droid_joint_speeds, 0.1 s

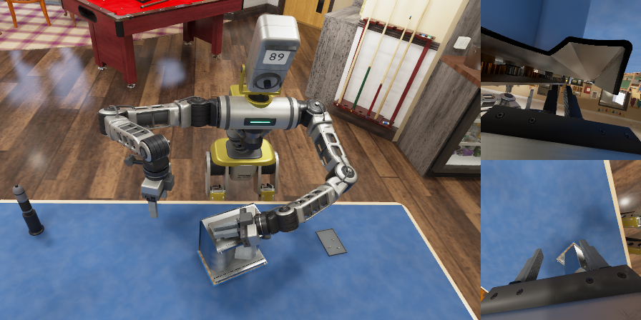R joints 105 70 -87 104 -81 105 -38, 405 -352 1023, 1 0 -100, -95 30 0, 72. L joints 74 9 -81 70 -49 43 -65, 475 -179 966, -12 -93 -35, 99 -13 0, 13. Torso joints 367. Base. Camera 1084 -290 1759, -75 18 -63, 15 98 11

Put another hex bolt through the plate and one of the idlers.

[0.00, 0.00, 0.00, 0.00, 0.00, 0.00, 0.00, 0.35, 0.17, 0.17, 0.04, 0.19, 0.02, 0.06, 0.18, 0.88, 0.000, 0.000, 0.000, 0.00]
